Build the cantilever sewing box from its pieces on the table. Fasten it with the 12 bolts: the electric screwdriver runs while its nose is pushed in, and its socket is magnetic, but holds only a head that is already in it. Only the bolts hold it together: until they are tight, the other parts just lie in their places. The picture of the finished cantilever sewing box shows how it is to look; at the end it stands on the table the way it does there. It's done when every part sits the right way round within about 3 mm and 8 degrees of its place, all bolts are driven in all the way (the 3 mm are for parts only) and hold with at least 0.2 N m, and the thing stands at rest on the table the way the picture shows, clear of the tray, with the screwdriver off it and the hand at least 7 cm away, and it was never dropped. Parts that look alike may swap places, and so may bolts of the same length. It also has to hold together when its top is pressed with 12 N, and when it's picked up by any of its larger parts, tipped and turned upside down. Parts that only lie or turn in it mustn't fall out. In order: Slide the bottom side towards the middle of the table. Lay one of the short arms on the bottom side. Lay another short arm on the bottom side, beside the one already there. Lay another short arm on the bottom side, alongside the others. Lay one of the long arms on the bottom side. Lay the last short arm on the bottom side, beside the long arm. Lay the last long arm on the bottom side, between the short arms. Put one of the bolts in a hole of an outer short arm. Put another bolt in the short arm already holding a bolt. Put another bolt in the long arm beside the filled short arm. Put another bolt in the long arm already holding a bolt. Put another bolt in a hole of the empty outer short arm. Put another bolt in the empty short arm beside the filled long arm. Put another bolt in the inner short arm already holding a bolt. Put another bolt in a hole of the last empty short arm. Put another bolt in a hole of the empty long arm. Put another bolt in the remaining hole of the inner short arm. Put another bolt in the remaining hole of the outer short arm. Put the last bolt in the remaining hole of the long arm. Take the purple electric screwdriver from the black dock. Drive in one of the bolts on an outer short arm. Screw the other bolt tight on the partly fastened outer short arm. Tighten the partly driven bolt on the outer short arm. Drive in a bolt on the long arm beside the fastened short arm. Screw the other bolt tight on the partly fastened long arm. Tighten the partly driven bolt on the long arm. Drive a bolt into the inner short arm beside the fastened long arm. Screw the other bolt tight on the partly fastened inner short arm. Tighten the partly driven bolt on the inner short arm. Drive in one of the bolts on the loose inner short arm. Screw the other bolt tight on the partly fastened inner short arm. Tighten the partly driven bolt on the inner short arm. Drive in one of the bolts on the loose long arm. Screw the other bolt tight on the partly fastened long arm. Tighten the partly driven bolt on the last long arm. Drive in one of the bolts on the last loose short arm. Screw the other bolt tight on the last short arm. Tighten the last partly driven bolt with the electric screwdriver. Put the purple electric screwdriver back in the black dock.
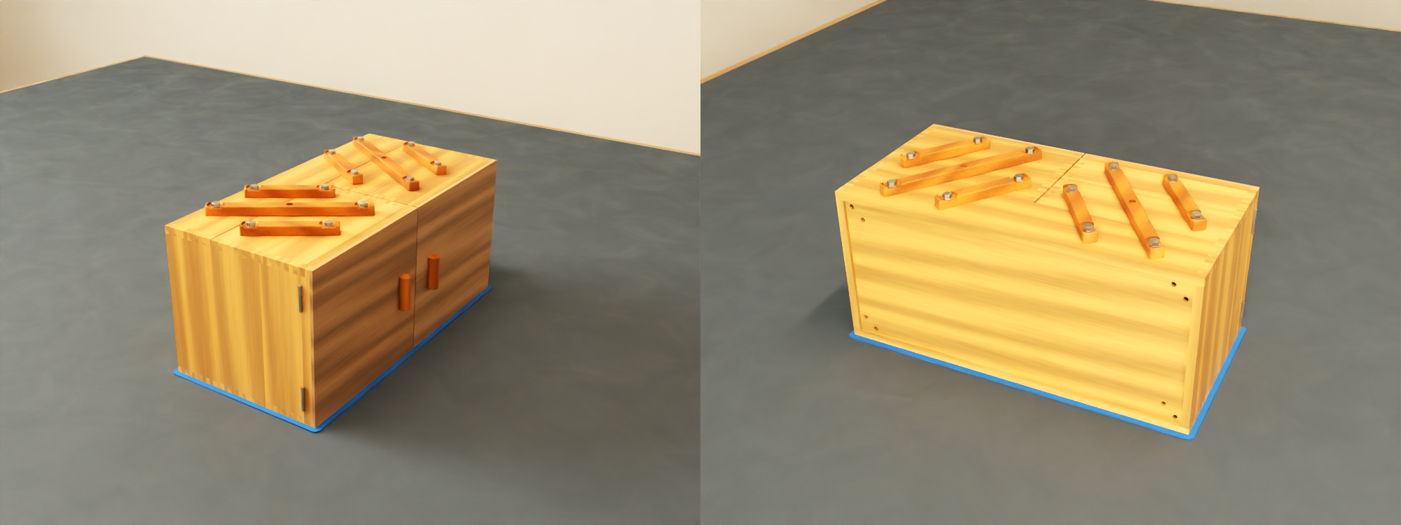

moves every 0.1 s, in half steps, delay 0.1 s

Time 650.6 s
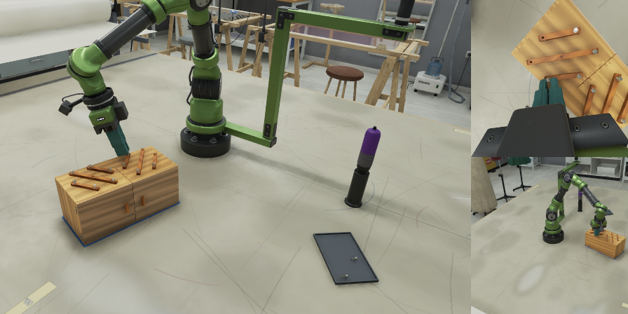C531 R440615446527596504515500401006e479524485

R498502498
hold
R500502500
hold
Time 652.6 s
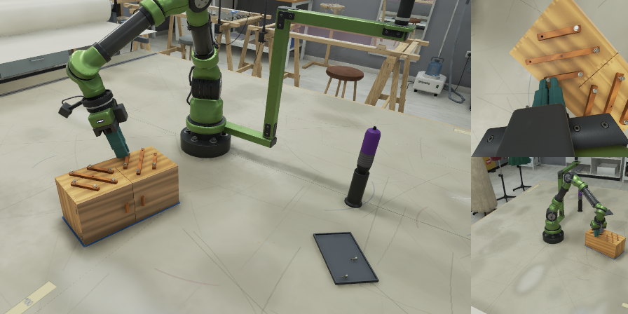C531 R440617446528596504514500401006e479525484

hold
hold
hold
hold
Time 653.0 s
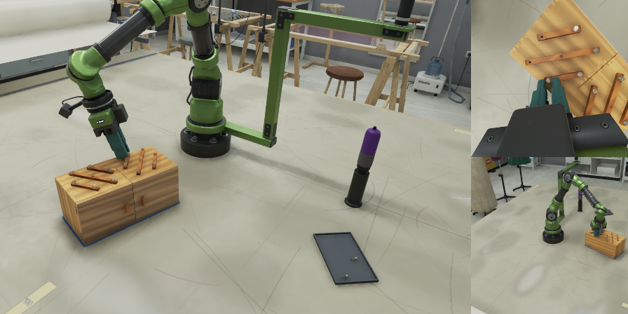C531 R440617446528596503514500401012e479525484

hold
hold
hold
hold
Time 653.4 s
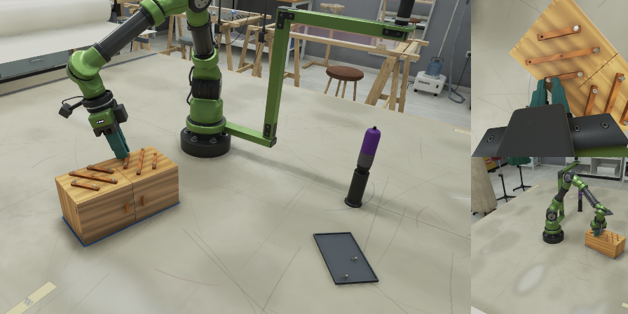C531 R440617446528596503514500401012e479525484

hold
hold
hold
hold
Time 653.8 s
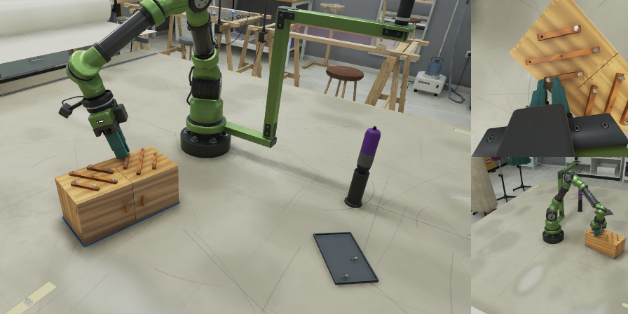C531 R440617446528596503514500401012e479525484

hold
hold
hold
hold
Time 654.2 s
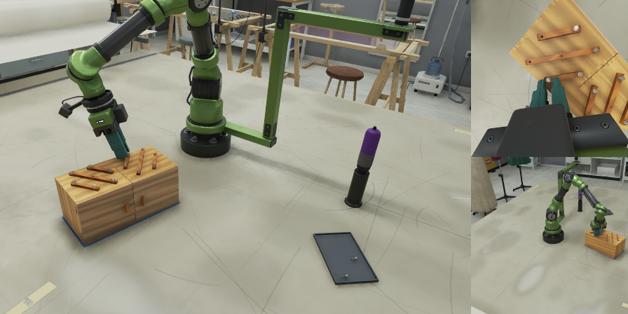C531 R440617446528596503514500401012e479525484

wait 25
R500498500
R502484500
R502466500500500500504
R502442502500500502500
R502424504
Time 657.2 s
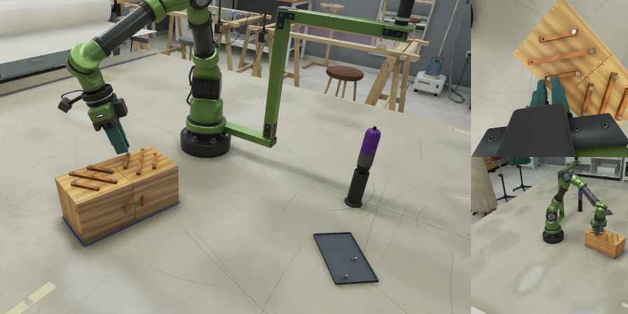C531 R440612446528596503514500401012e479524486

R500412504498500504500
R500406502498498506504
R502406498500498508500
R504408494501500510504
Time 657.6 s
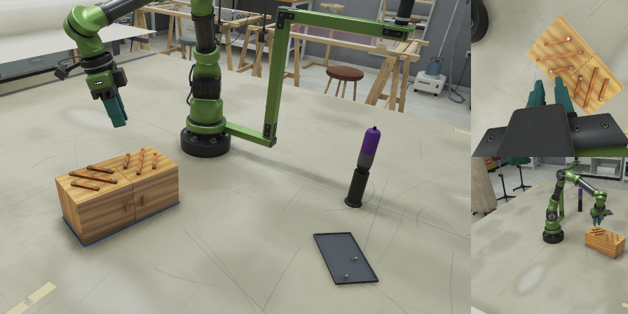C531 R441593447524597503514499401020e481519496

R504410494499500510500
R502414498499500510500
R502430500498500508500
R502450500498500506500
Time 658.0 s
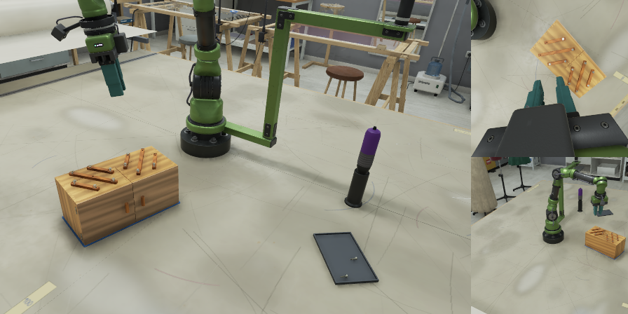C531 R441574446516599502514499401024e482518503

R502474500
R500492500500500500505
hold
hold
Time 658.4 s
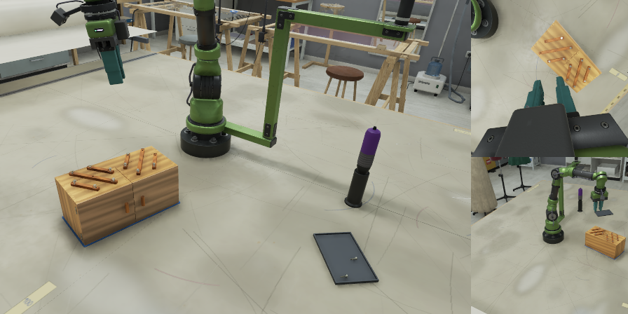C531 R441569446514599501514499401024e482517505

hold
R500500500500500500497
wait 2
R500500500500500500507
hold
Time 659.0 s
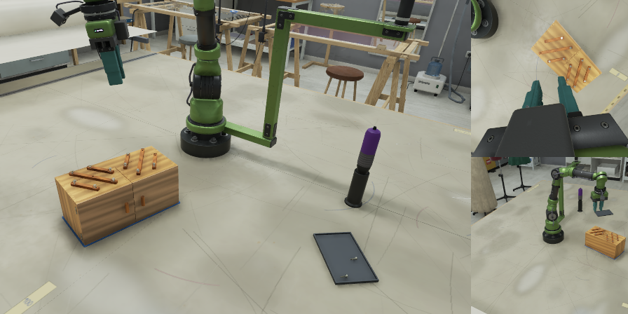C531 R441569446514599501514499401026e482517505

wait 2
R504500494498498500500
R513500477492496496500
R526500455482492495500
R539496432472488491500
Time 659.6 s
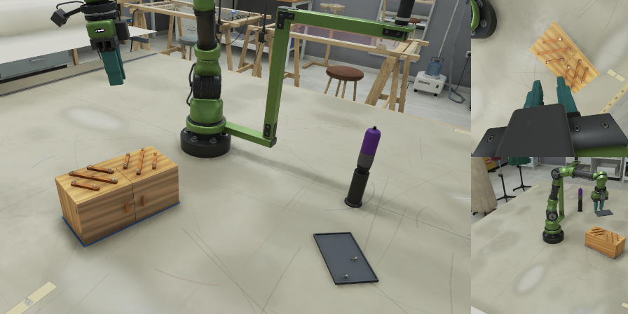C531 R442569444515599499515496401026e483517505

R552490411463486488500
R563482395455484486500
R576470382447484487500
R584456374441484487500
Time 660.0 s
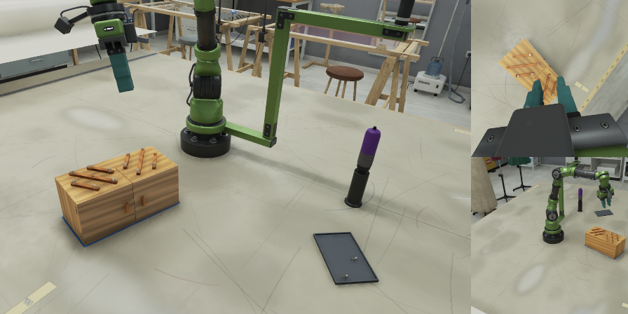C531 R453567426524594476524470408026e483517504

R588442371437486485500
R590430375435488485500
R586418383435494485500e500500500
R579410396437500485500
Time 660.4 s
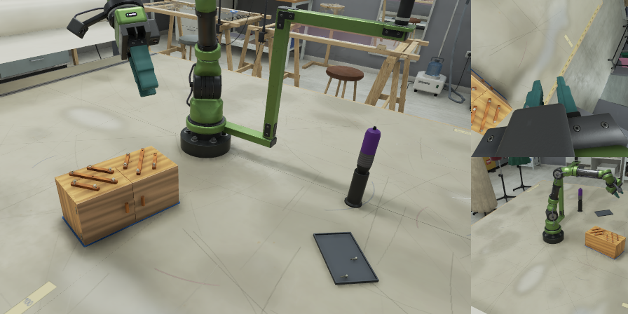C531 R471556400537573442528432432026e485518502

R568408410441506485500
R558412423447510487500
R545420436455514486500
R534430450461516488500e498500500
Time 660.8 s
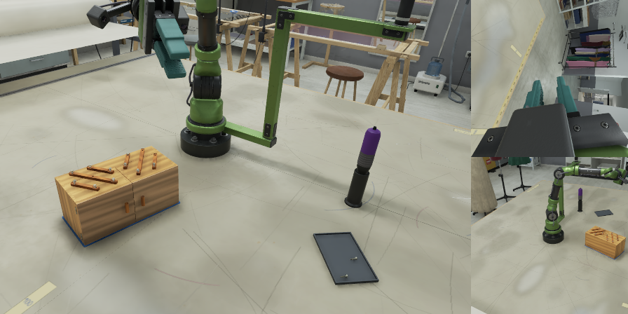C531 R486537380541539417518408466026e485518501

R524444463469516490500
R515454471478516491500
R513468479484514491500
R507478486488512495500
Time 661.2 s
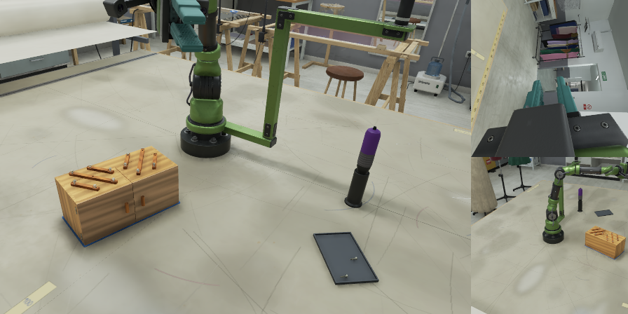C531 R492525371533516407508401486026e486518501

R502486492494508496500
R502492496496504498500
hold
hold
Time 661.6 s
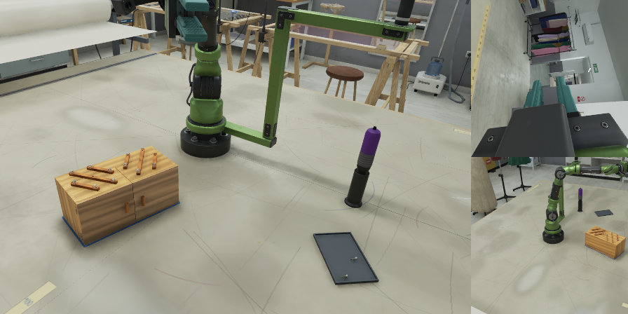C531 R493521369528509404504400491026e486518501

hold
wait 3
R500498498500502500500
R500496496500504498500
R502494494498506496500
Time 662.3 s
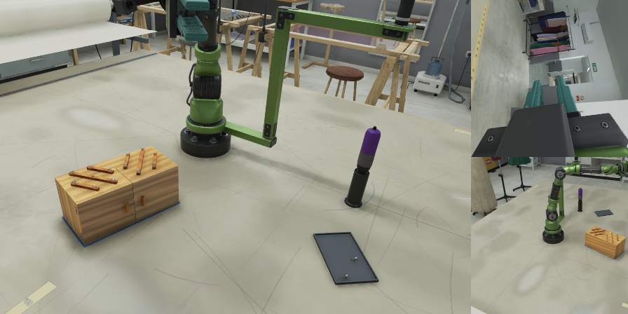C531 R493521369527509404504400492026e486518501

R504490492496508496500
R504490492494512496500e496500500
R503490490496516494500
R501494490498520492500
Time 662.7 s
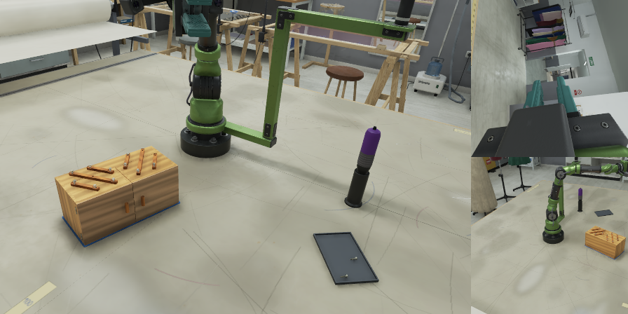C531 R493519367520505402500400495026e486518501

R506498492500520492500
R504510496505522490500
R506520500511524489500
R512534505518524491500
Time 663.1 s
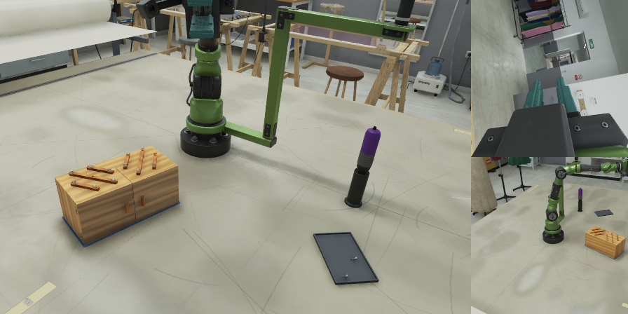C531 R494520366505506400492401493026e488518500

R517550513526524491500
R527566523534520492500
R538578534542516492500
R548588546548512492500e500502496
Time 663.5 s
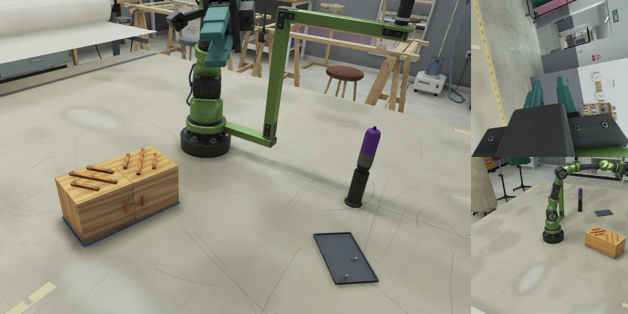C531 R499531369490527404483405475026e488518500

R561594561552506493500
R570594575558498495500
R583590590560492493500
R587584602562486493500
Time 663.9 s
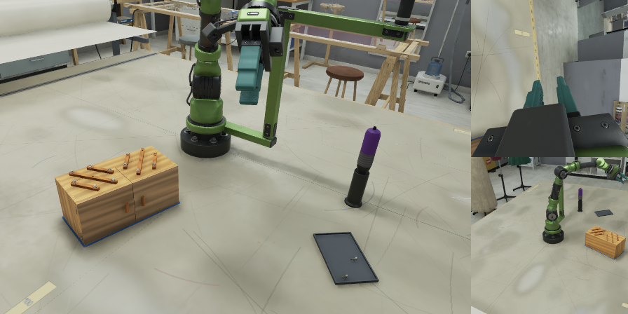C531 R513551383490562422479422441026e489518500

R590574612562480493500
R590560618560476493500e498502494
R584546622556474491500
R576532618552474491500
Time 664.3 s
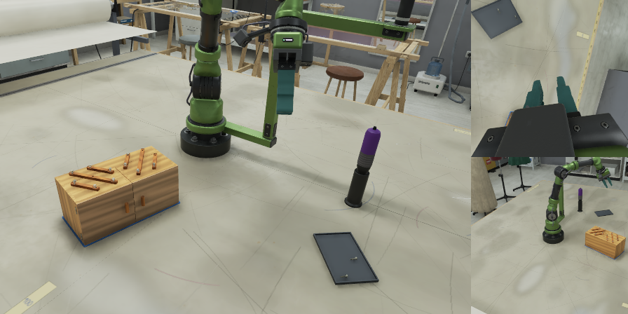C531 R532566408504589455487456411026e490518500

R568520613546474492500
R557512601542476490500
R546504588536478490500
R536500570528482493500
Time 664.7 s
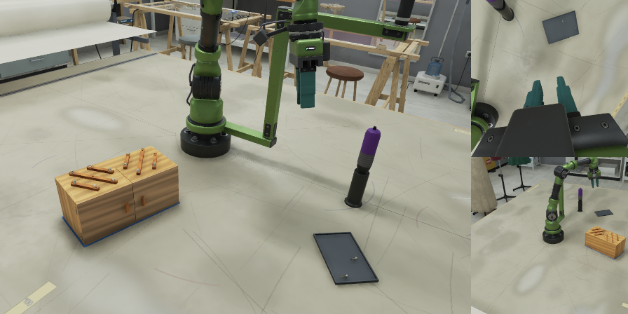C531 R546570431516598488503487401026e490518500

R527498553520486495500
R516498535514492497500
R507498516
R502500504502498500500
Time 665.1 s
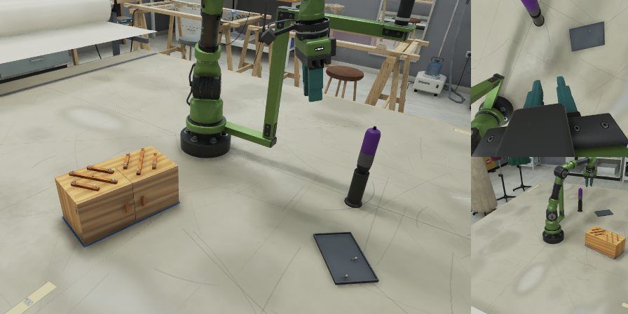C531 R551569441519598502512500401026e491518500

R500500500
hold
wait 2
R502502498
R508514492500500498500
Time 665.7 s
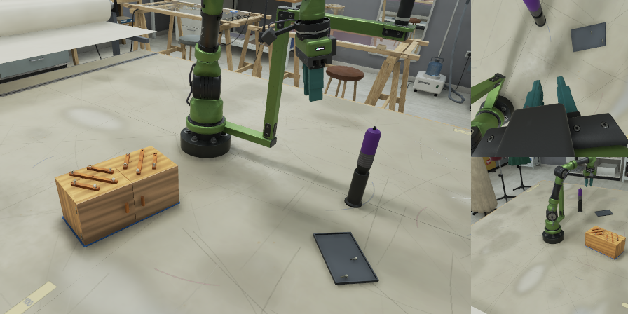C531 R551569441519598502513500401026e491518500

R515530481500500496500
R524550467500500496500
R532564456500500496500
R538572450502500494500
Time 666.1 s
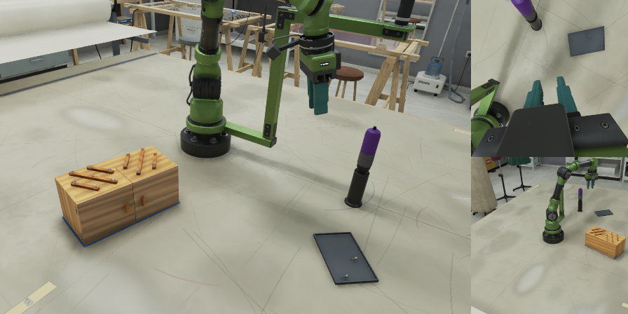C531 R555577436521598503513500401026e491520495

R539574446500500492500
R537574446500500492500
R533576448500502494500
R535578448500502494500
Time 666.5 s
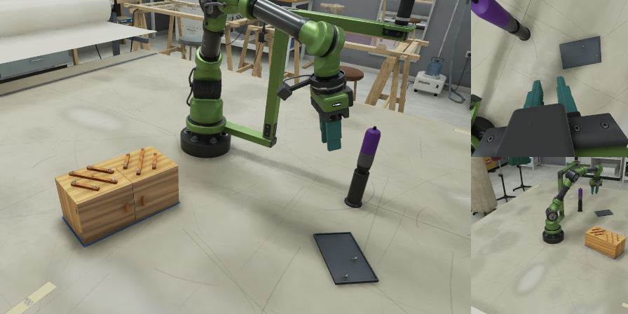C531 R563593425526597504513500401026e495527481

R537578448500500492500
R537574448500500492500
R535574448500500492500
R538576450500500494500
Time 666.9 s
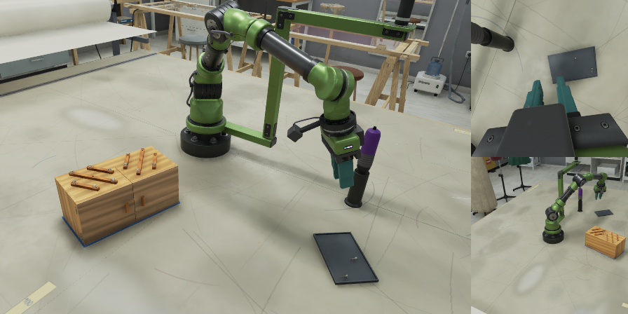C531 R571609414530595504512500401026e499537468

R538578450500500494500
R538576452500500492500
R536574454500500492500
R534576458500502494500
